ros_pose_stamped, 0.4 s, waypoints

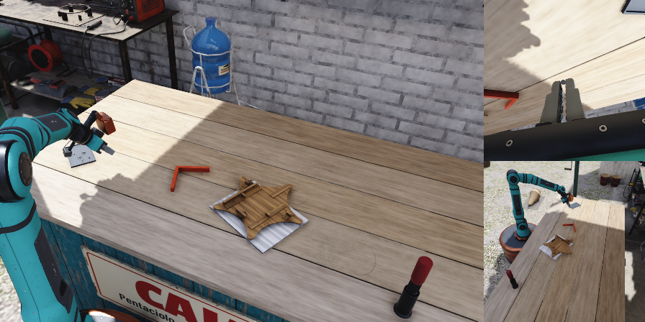R 628 262 853, 57 -20 -80, 33 94 0, 6. Base. Camera -267 -667 1732, 73 32 -61, 41 -91 2
pose: {position: {x: 0.6279, y: 0.2624, z: 0.8528}, orientation: {x: 0.159, y: 0.934, z: -0.053, w: 0.314}}
gripper: {position: 0.0061}
base: {forward: 0.0000, left: 0.0000, turn_left: 0.000}

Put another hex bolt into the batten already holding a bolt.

pose: {position: {x: 0.6547, y: 0.1108, z: 0.8660}, orientation: {x: 0.350, y: 0.918, z: -0.067, w: 0.172}}
gripper: {position: 0.0001}
